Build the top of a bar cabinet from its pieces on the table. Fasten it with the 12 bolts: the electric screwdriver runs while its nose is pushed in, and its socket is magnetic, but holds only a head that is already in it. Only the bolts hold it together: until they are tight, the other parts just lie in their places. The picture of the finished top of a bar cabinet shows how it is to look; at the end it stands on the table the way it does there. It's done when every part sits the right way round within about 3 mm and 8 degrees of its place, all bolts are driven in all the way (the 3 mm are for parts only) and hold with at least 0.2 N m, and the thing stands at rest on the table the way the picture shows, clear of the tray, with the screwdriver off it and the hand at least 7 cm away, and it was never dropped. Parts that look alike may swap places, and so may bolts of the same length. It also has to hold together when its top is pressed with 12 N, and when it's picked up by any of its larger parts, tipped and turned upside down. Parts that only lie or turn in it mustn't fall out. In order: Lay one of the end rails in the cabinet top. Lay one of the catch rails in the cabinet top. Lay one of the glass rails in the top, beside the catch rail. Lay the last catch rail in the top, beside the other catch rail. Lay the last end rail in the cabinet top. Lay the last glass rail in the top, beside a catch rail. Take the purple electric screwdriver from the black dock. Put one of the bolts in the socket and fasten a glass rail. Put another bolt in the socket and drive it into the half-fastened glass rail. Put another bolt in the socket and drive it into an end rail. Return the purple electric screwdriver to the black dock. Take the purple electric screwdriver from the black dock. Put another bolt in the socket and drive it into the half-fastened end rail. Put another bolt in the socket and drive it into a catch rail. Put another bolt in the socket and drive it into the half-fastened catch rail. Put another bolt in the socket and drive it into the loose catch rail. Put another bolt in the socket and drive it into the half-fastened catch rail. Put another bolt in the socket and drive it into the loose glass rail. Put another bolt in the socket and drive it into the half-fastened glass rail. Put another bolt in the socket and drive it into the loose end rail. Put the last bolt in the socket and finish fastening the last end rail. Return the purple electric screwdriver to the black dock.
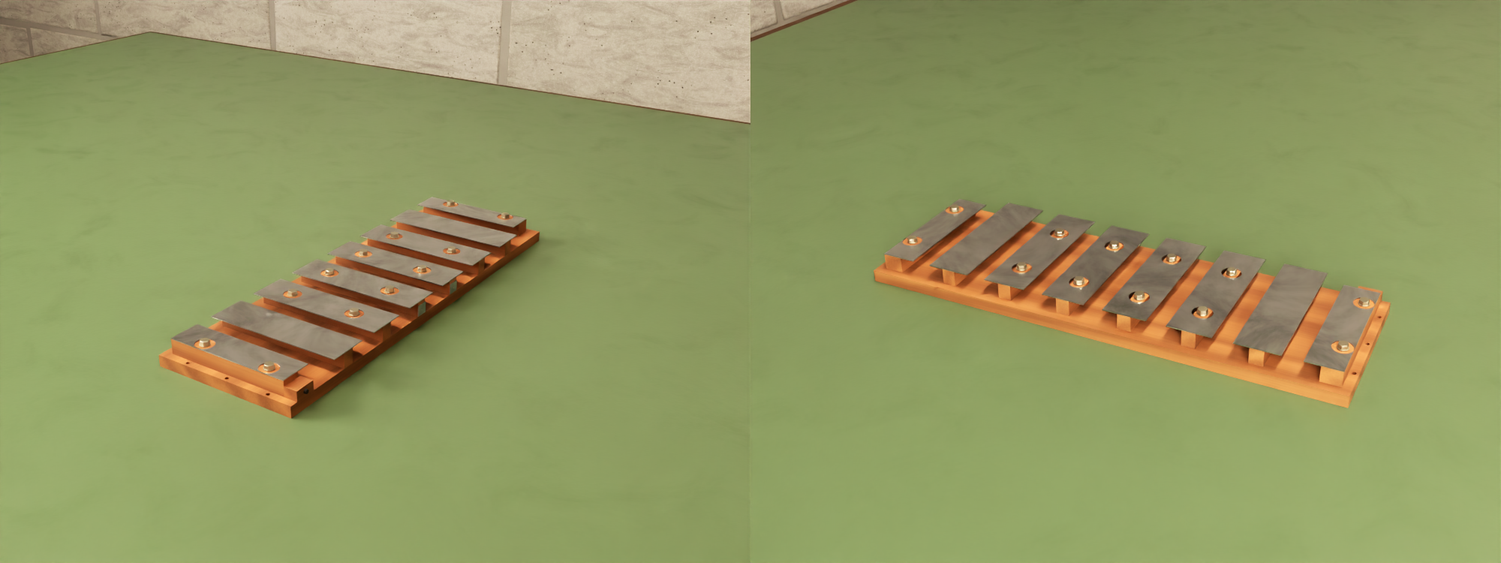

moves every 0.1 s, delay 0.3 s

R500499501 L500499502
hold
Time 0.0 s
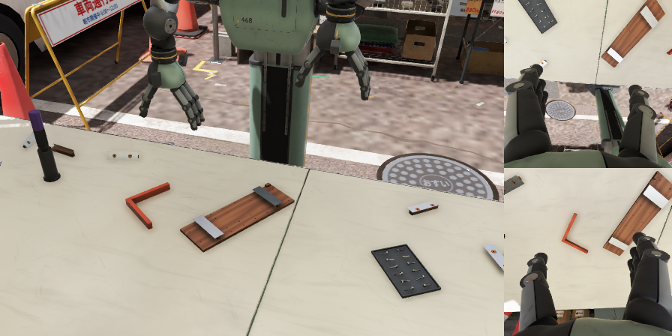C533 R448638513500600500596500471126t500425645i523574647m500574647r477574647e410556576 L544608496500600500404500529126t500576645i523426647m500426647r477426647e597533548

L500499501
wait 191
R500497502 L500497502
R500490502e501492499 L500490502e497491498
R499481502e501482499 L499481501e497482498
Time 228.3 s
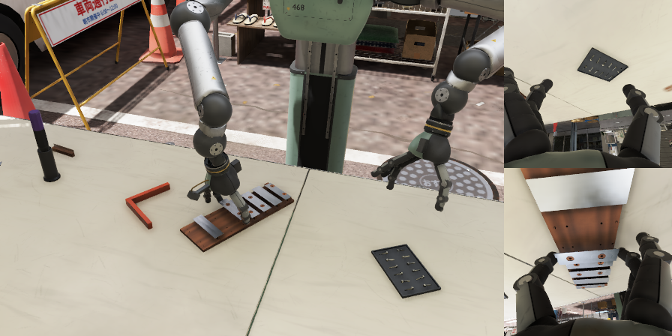C533 R486693491519597518435499576090t500444645i523578645m500552647r477584643e460587544 L596667474475591466567491426111t500566645i523397629m500437647r477398629e674578537

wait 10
R499500502500499501500
R499502502499499501500
R499503501498500501500
R499504501498500502500
R500504502
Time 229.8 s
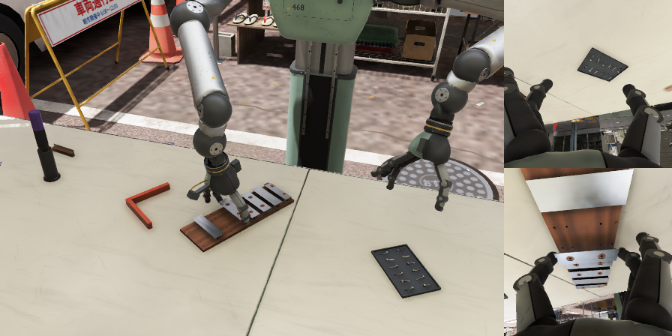C533 R486693491518597518434499575090t500444645i523578645m500552647r477584643e460587544 L595667474475591466567491426111t500566645i523397629m500437647r477398629e674578537

R499504502499500501500
R499504502
R499504502
hold
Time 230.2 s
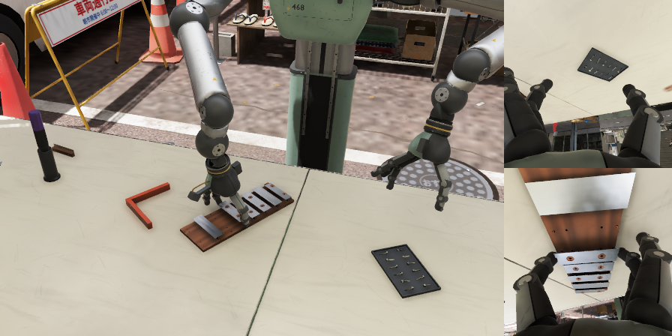C533 R486695491516597515434499575090t500444645i523578645m500552647r477584643e459588544 L595667474475591466567491426111t500566645i523397629m500437647r477398629e674578537

R500500501
hold
Rm500482500
hold
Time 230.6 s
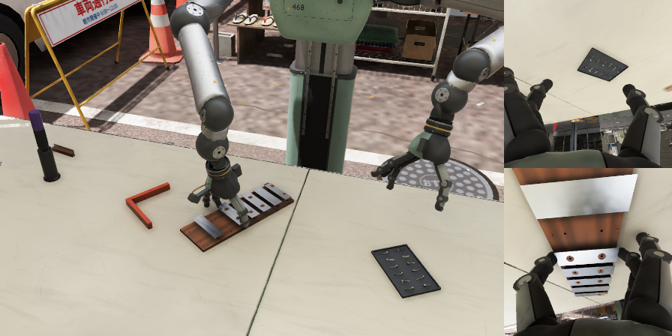C533 R486697491516598515434499575090t500444645i523578645m500552647r477584643e460589544 L596667474475591466567491426111t500566645i523397629m500437647r477398629e674578537

hold
hold
hold
hold
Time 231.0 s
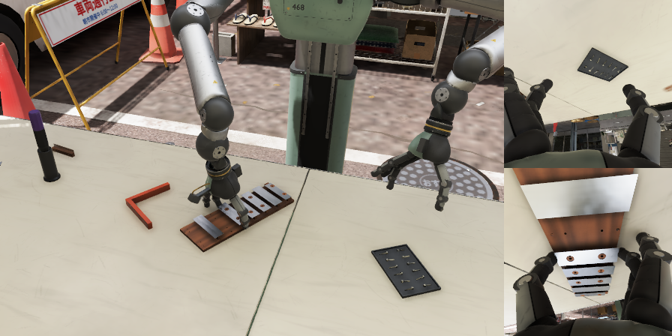C533 R486697491516598515434499575090t500444645i523578645m500552647r477584643e460589544 L595667474475591466567491426111t500566645i523397629m500437647r477398629e674578537

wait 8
R500500502499500501500
R501499503496500504500
R502498503493500507500
R501499503493499507500
R501500502495500505500
R500501502m500481500
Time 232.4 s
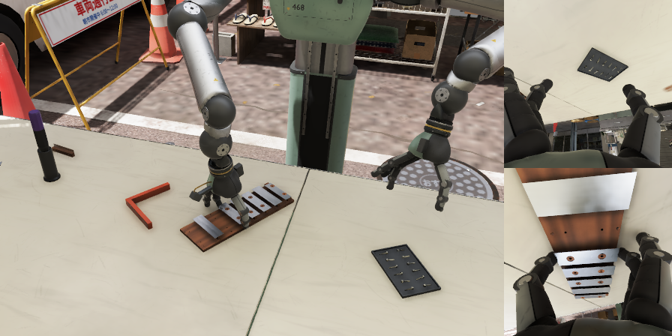C533 R486697492510599510434499575090t500444645i523578645m500552647r477584643e456588546 L595667474475591466567491426111t500566645i523397629m500437647r477398629e674578537

R500501501
R500501501
Rm500482500
R499499501
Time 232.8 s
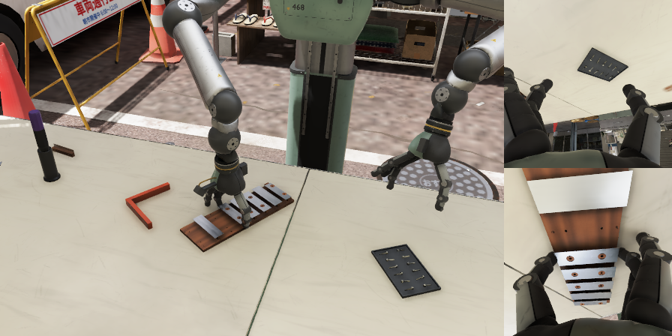C533 R486697492506600505434500575090t500444645i523578645m500552647r477584643e455587546 L596667474475591466567491426111t500566645i523397629m500437647r477398629e674578537

hold
hold
hold
hold
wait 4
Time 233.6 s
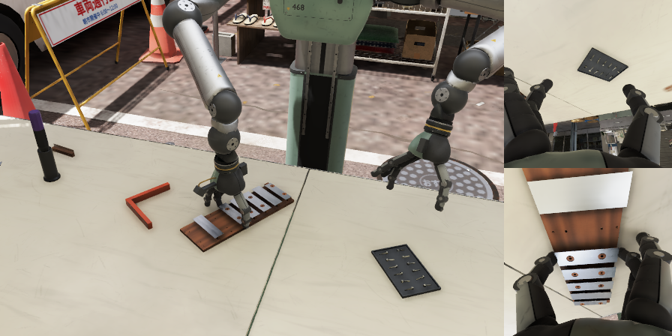C533 R486697492506600505434500575091t500444645i523578645m500552647r477584643e455587546 L595667474475591466567491426111t500566645i523397629m500437647r477398629e674578537

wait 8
R500500501t500507500m500489500r500503498
Rt500501500m500498500r500501500
Rt500499500m500501500
hold
Rt500499500
Rt500499500m500500501r500499501
Rt500494501i500505498m500505500r500503498
Rt500490501i500513493m500510500r500510493
Rt500490500i500516491m500508499r500514490
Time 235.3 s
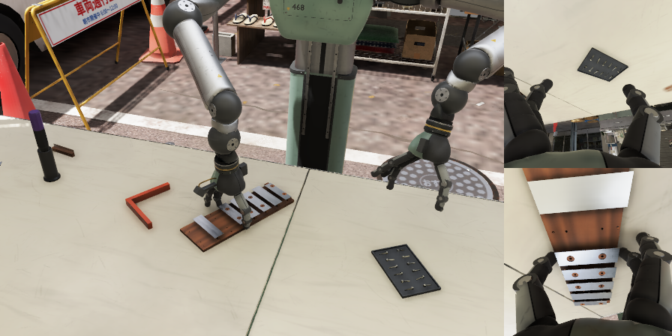C533 R486697492506600505434500575095t500442645i523578645m500555647r477585643e455587546 L595667474475591466567491426111t500566645i523397629m500437647r477398629e674578537

Rt500495500i500515490r500511492
R500498502t500499500i500512491
R499495502t500501500i500509493r500504497
R499491502t500502499r500505496
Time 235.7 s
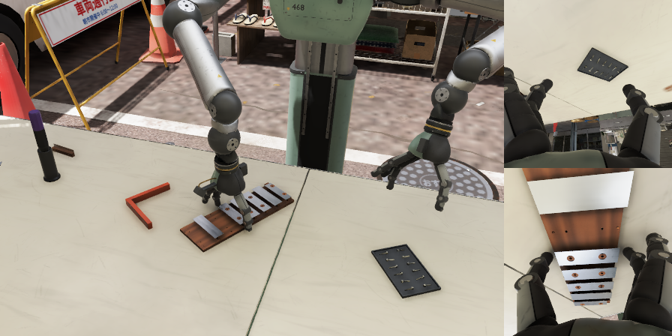C533 R486697492506600505434500575113t500433645i523591638m500563647r477593638e455587546 L595667474475591466567491426111t500566645i523397629m500437647r477398629e674578537

R499487501t500502499r500504497
R499484501i500501499r500504497
R500482501r500504496
R500483501
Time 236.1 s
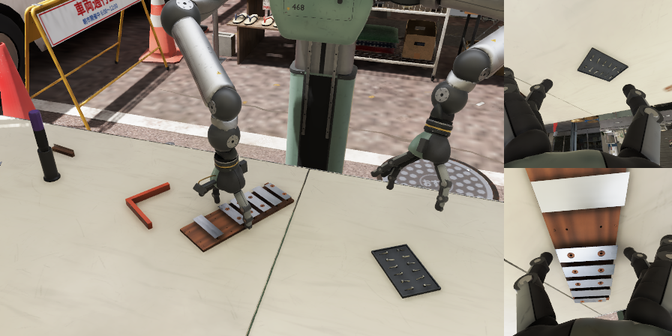C533 R486694492506600505434500575112t500434645i523602630m500564646r477597634e453585547 L595667474475591466567491426111t500566645i523397629m500437647r477398629e674578537

R500488501r500504496
R500493502r500504496
R500496501r500504496
hold
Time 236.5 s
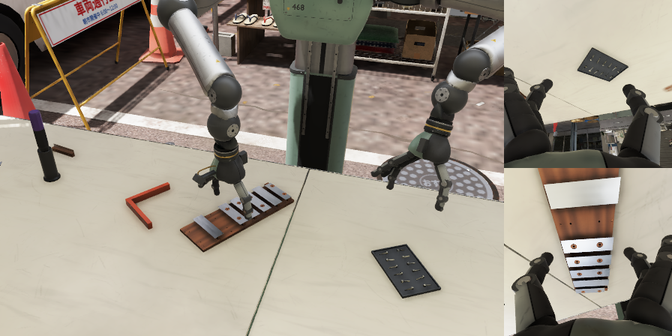C533 R486688492506600505434500575112t500435645i523602629m500564646r477597634e452582547 L596667474475591466567491426111t500566645i523397629m500437647r477398629e674578537

hold
hold
hold
Rr500504497
hold
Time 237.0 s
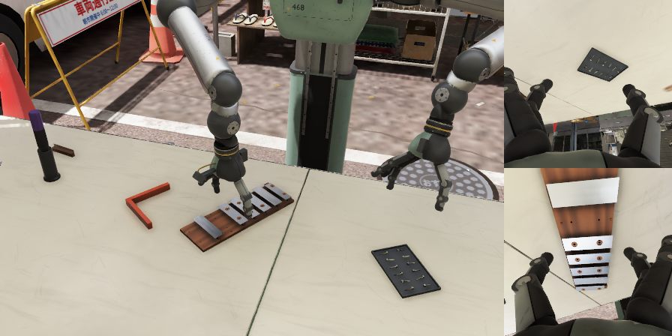C533 R486686492506600505434500575112t500435645i523602629m500564646r477597634e452581547 L596667474475591466567491426111t500566645i523397629m500437647r477398629e674578537

hold
Rr500504496
hold
Rr500504497
Rr500502498
Rr500503497
hold
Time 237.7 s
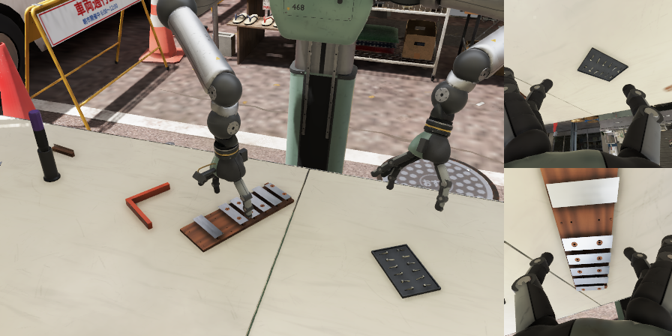C533 R486686492506600505434500575112t500435645i523602629m500564646r477600632e452581547 L595667474475591466567491426111t500566645i523397629m500437647r477398629e674578537

hold
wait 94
B500493500
B500480500
B500465500
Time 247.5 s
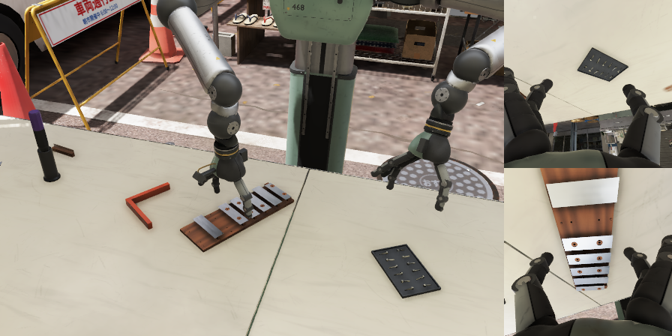C533 R486686492506600505434500575112t500435645i523602629m500564646r477603629e452581547 L595667474475591466567491426111t500566645i523397629m500437647r477398629e674578537

B500453500
R495500503 B500445500
B499442500
B499445500
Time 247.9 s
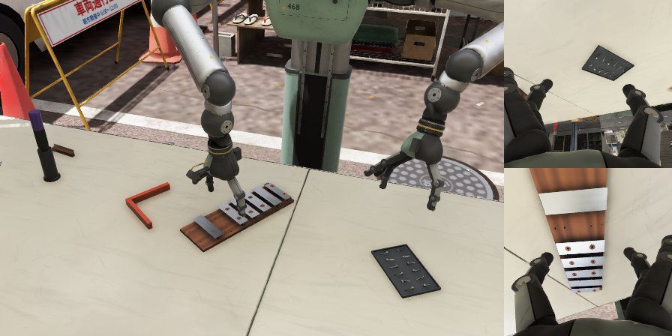C533 R480686494505600506434499575112t500435645i523602629m500564646r477603629e444581549 L589668476474591466567492426111t500566645i523397629m500437647r477398629e666578539

B500451501
B500461501
B500475500
hold
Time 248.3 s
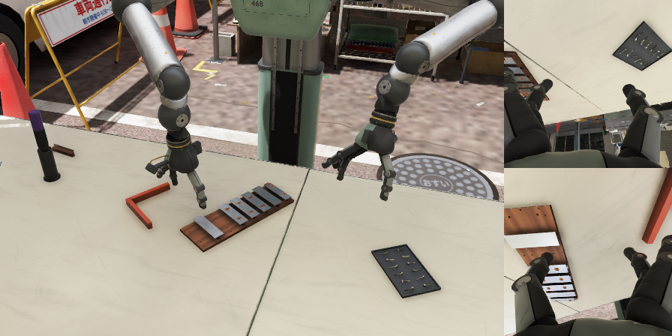C533 R452687502506600505434500576112t500435645i523602629m500564646r477603629e416581558 L561667485475591466567491426111t500566645i523397629m500437647r477398629e638578548

hold
hold
hold
hold
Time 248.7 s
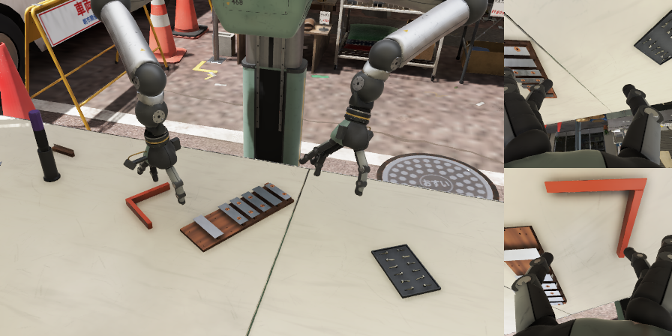C533 R443687505507600505434500575112t500435645i523602629m500564646r477603629e409581559 L552667488475591466567490426111t500566645i523397629m500437647r477398629e632578550

hold
hold
hold
hold
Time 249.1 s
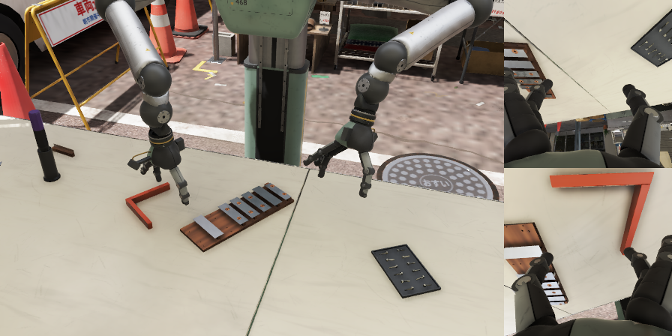C533 R445686504506600505434500575112t500435645i523602629m500564646r477603629e410581559 L554667487475591466567491426111t500566645i523397629m500437647r477398629e632578549

hold
hold
hold
hold
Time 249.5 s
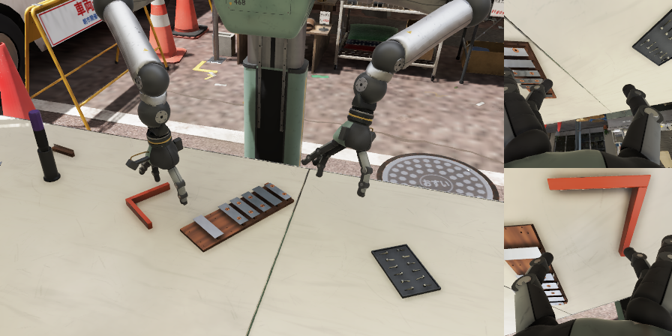C533 R445686504506600505434500575112t500435645i523602629m500564646r477603629e410581559 L554667487475591466567491426111t500566645i523397629m500437647r477398629e632578550

hold
Rt500499501i500498502r500498502
Rt500496501i500491508m500504501r500490508
Rt500493501i500480514m500507501r500480514
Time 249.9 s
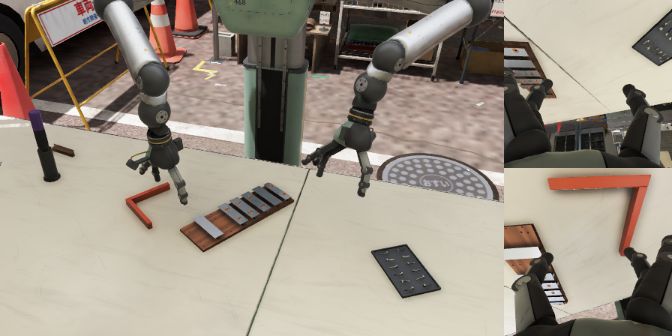C533 R444686504506600505434500575112t500435645i523602629m500564646r477603629e410581559 L554667487475591466567491426111t500566645i523397629m500437647r477398629e632578550

Ri500479514r500476515
Rt500494500i500484509m500506500r500481510
hold
Rr500495502
hold
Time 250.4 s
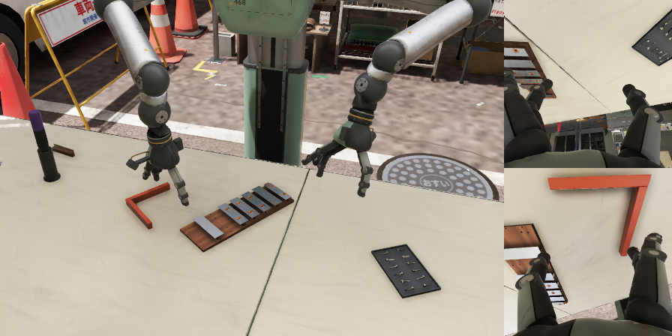C533 R444686504506600505434500575126t500428645i523580645m500571647r477582643e410581559 L554667487475591466567491426111t500566645i523397629m500437647r477398629e632578550

Ri500505497
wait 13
R499499502t500502500i500499498m500498500r500498500
R498496506500501500500t500505500i500495498m500494500r500495500
R496493512500502500500t500508500i500491498m500492500r500492500
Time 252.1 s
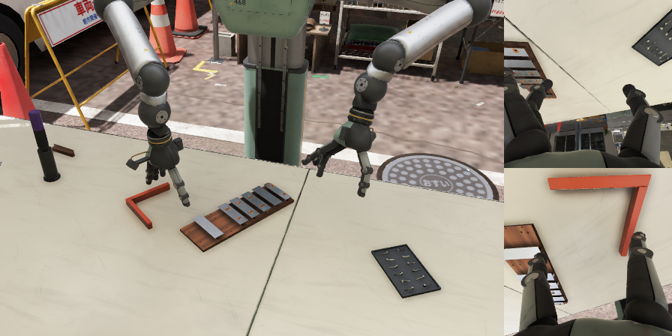C533 R444686504506600505434500575126t500424645i523573649m500574647r477574647e410581559 L554667487475591466567491426111t500566645i523397629m500437647r477398629e632578550

R488492519500505500500t500510499i500492498m500490499r500490499
R479493524500508501500t500510499i500492499m500490499r500490499
R471494530500510501500t500508499i500491499m500490499r500490499
R466495533500512501500t500507500i500490500m500490500r500490500
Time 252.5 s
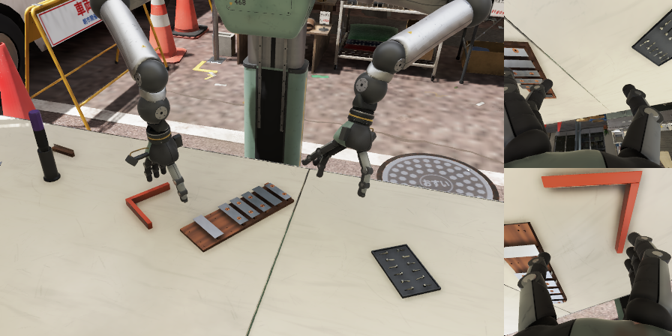C533 R442684508506600505437500578115t500433646i523564647m500565647r477565647e404580562 L554667487475591466567491426111t500566645i523397629m500437647r477398629e632578550

R464497536500514501500t500506500i500490500m500490500r500489500
R465499537500514501500t500507500i500489500m500489500r500489500
R463498536501514501500t500508500i500489500m500489500r500489500
R461496535501514501500t500508499i500489500m500488500r500489500
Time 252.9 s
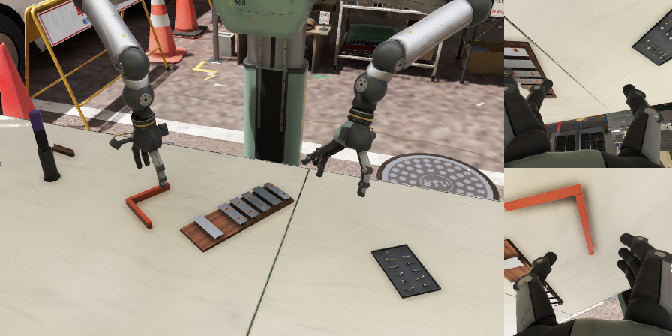C533 R428682522505600504453499588093t500441645i523553647m500552646r477552646e388578575 L553667487475591466567491426111t500566645i523397629m500437647r477398629e632578550

R462496534500514501500t500509499i500489500m500488500r500488500
R463497535500514501500t500509500i500488500m500488500r500488500
R462497536500514501500t500510500i500488500m500488500r500488500e481495540
R461497536500514501500t500510500i500488500m500488500r500488500 Le498500498
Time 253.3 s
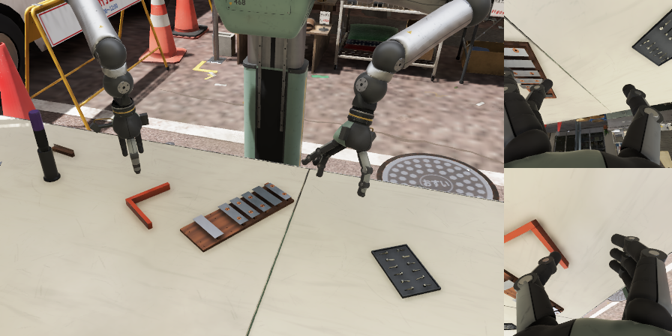C533 R411681537504600503473498596071t500450645i523540647m500538646r477539646e375578592 L553667487475591466567491426111t500566645i523397629m500437647r477398629e632578550

R460498535500514501500t500510500i500488500m500488500r500488500
R460500535500514501500t500511500i500495500m500495500r500496500
R462497532500514501500t500512500i500495500m500495500r500496500
R462497533500514501500t500512500i500496500r500497500
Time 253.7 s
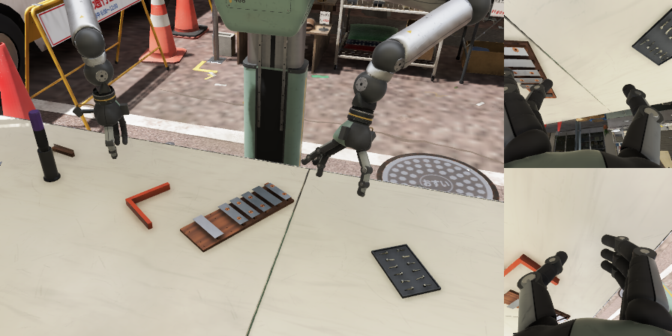C533 R394681552503600502494498600046t500461645i523525647m500524647r477524646e367577612 L553667487475591466567491426111t500566645i523397629m500437647r477398629e632578549

R461495532500514502500t500512500
R460495532500514502500t500502500m500498500
R460497531500514501500t500504498i500496499m500496499r500496499
R461499529500514501500t500508498i500494499m500495499r500494499
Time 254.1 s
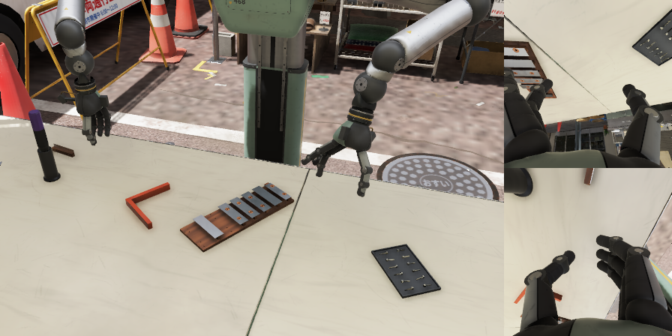C533 R378680564502600501513499599031t500472645i523521647m500520646r477521646e364576626 L553667487475591466567491426111t500566645i523397629m500437647r477398629e632578549

R463501523500513501500t500509497i500494498m500495498
R466504516499511501500t500507498r500496499
R472507504499509501500t500499502i500504501m500504501r500504501
R479509494500506501500
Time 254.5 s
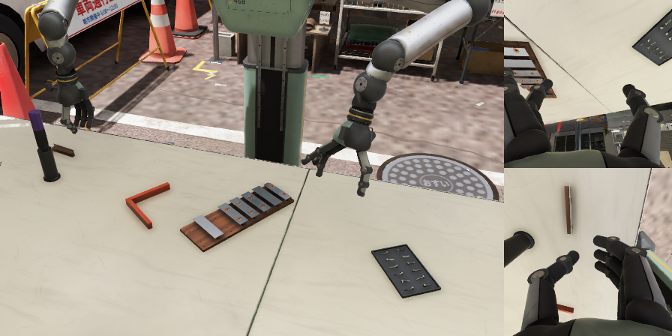C533 R359679577501600501536499593017t500480643i523515646m500515645r477515645e363575643 L553667487475591466567491426111t500566645i523397629m500437647r477398629e632578549

R486509485e498501475
R491508480500501500500
R496504486
hold
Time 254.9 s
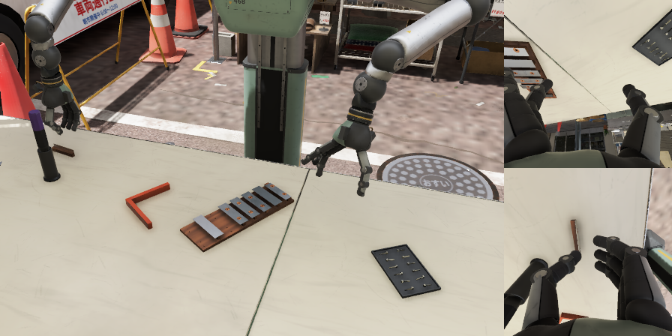C533 R348683575500600500544500590021t500480645i523518646m500518646r477518646e363576638 L553667487475591466567491426111t500566645i523397629m500437647r477398629e632578549

hold
R500498501
hold
hold
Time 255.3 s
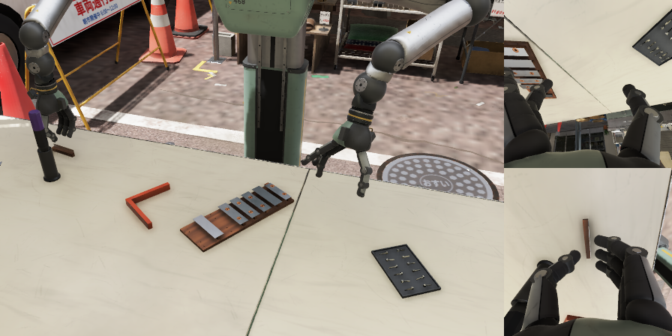C533 R347685572500600500545500589022t500479645i523518647m500519646r477519646e363576634 L553667487475591466567491426111t500566645i523397629m500437647r477398629e632578549

hold
R501499501
hold
hold
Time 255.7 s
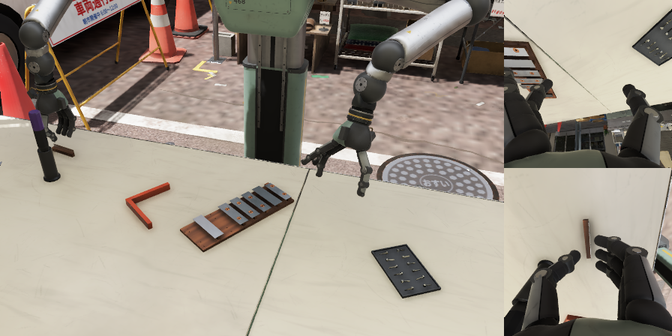C533 R347685571500600500545500589022t500479645i523518647m500519646r477519646e363576634 L553667487475591466567491426111t500566645i523397629m500437647r477398629e632578549

hold
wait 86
R501501501
R501506500
R500511500
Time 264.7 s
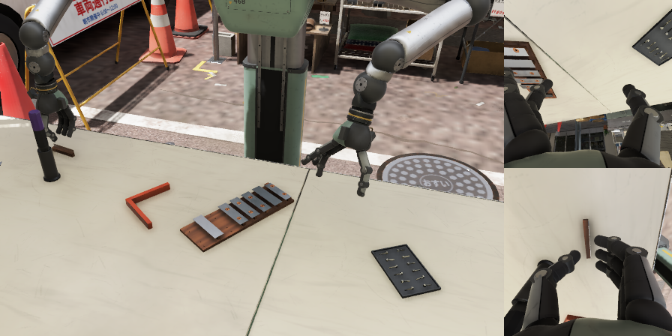C533 R347685572500600500545500589022t500479645i523518647m500519646r477519646e363576634 L553667487475591466567491426111t500566645i523397629m500437647r477398629e632578549

R500516501
R500519501
R500519501
R500515501
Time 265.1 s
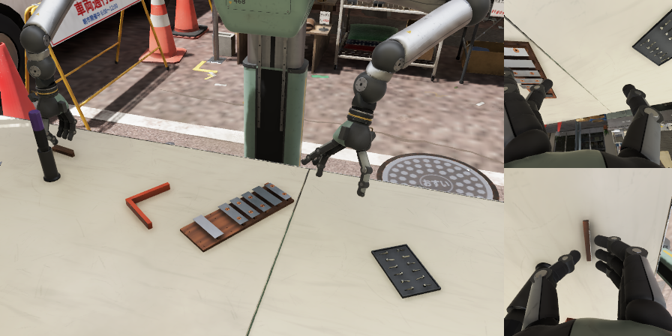C533 R347689571500600500545500589022t500479645i523518647m500519646r477519646e363578632 L553667487475591466567491426111t500566645i523397629m500437647r477398629e632578549

R501510501
R502505500
R501501501
hold
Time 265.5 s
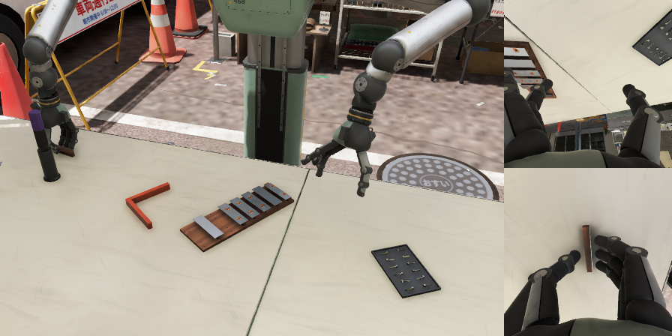C533 R347696571500600500545500589022t500479645i523518647m500519646r477519646e364580629 L553667487475591466567491426111t500566645i523397629m500437647r477398629e632578549

hold
hold
hold
hold
hold
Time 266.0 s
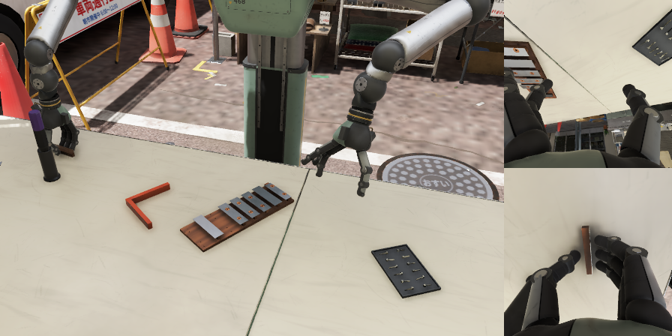C533 R347697571500600500545500589022t500479645i523518647m500519646r477519646e364581629 L553667487475591466567491426111t500566645i523397629m500437647r477398629e632578549

hold
R501501500
R502503500
R502504500
R501504500
R501499501
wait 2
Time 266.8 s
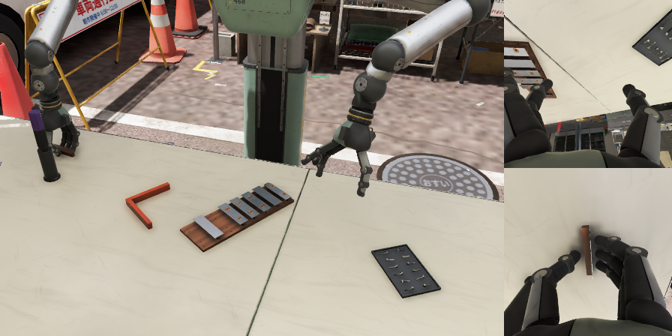C533 R347698571500600500545500589021t500480645i523518647m500519646r477519646e364581628 L553667487475591466567491426111t500566645i523397629m500437647r477398629e632578549

hold
hold
hold
Rt500502500i500498500m500499500r500499500
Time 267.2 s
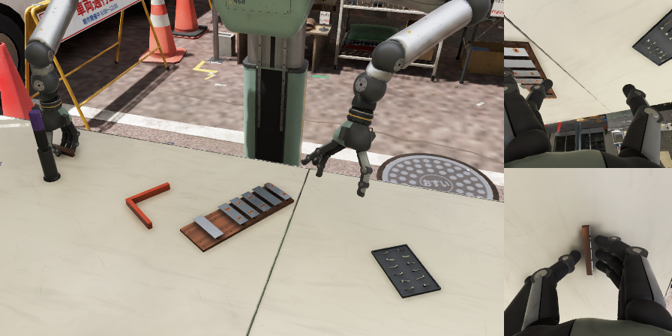C533 R347698571500600500545500589022t500480645i523518647m500519646r477519646e364581628 L553667487475591466567491426111t500566645i523397629m500437647r477398629e632578549

R500500501i500499500
Rt500504499i500498500
Rt500507497i500497499m500497499r500497499
R501500502t500511496i500495498m500495498r500495498
R501500501m500495499r500495499
Ri500496499
Rt500504499m500497500r500497500
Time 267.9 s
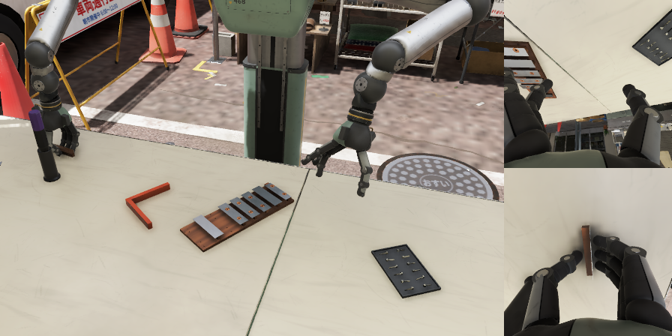C533 R347698571500600500545500589013t500486643i523515646m500516645r477516645e364581628 L553667487475591466567491426111t500566645i523397629m500437647r477398629e632578549

Rt500504499i500497500
Rm500497499r500496499
R500498501t500505498i500497499m500497499
R500495500i500496499
